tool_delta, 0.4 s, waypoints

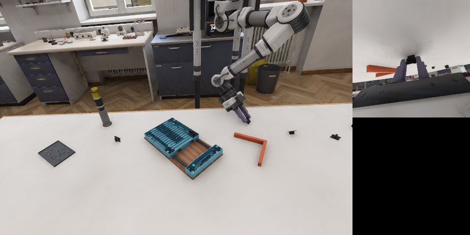R 288 551 724, 52 70 -49, 69 0 73, 26. Base. Camera 573, -5 58 81, 100 8 0

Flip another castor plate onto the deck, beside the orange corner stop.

R491493481500518500474
